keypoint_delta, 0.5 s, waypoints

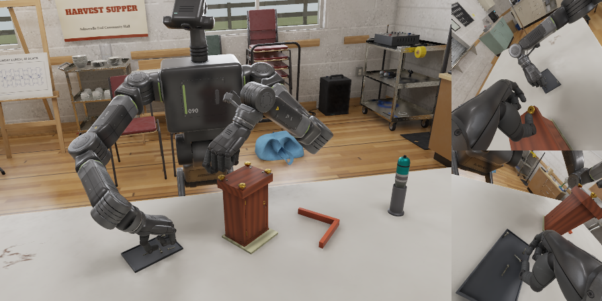R -211 631 796, 5 100 5, 77 -7 63, 5, tips 17 33 106, 18 61 108, 7 43 75, -10 40 66, -21 39 60. L -33 435 862, -6 100 8, 79 0 61, 15, tips 17 -26 106, 17 -68 108, 7 -44 74, -10 -40 66, -21 -39 60. Base. Camera 654, -2 40 92, 100 5 0

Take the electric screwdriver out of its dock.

R501500500502499503495500497t500500500i500500500m500500500r500500500l500500500 L680444540505503488504501475t500500500m500500500r500500500l500500500 B500500500
